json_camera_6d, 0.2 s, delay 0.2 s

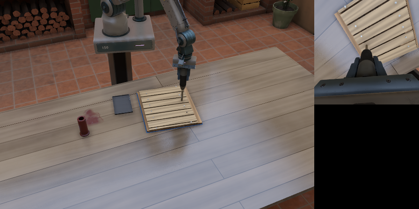R 134 -139 1547, 0 75 67, -98 -12 14, 34. Base. Camera 1097, 0 -75 -66
{"arm": {"position": [0.134, -0.139, 1.547], "rotation": [-0.186, 0.654, -0.733, -0.982, -0.122, 0.141], "gripper": 0.034}, "base": [0.000, 0.000, 0.000]}

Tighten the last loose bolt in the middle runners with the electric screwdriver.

{"arm": {"position": [0.134, -0.147, 1.538], "rotation": [-0.187, 0.654, -0.733, -0.982, -0.122, 0.141], "gripper": 0.024}, "base": [0.000, 0.000, 0.000]}
